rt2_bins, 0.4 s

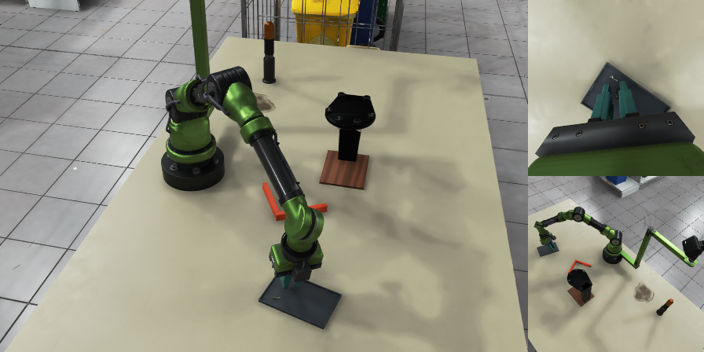R 337 -346 28, -13 23 -97, 87 49 0, 16. Camera 465 -1109 898, -19 77 -61, 97 23 -1

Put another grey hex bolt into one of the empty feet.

0 127 128 122 128 128 128 219
